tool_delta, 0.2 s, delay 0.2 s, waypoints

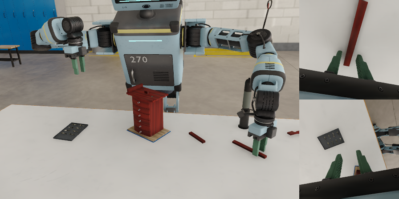R -343 305 1118, 0 100 0, 42 0 91, 36. L 399 556 788, 0 100 0, 80 0 59, 36. Base. Camera 575, -1 38 92, 100 4 0

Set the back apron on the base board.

R500500500 L500498506 B500500500
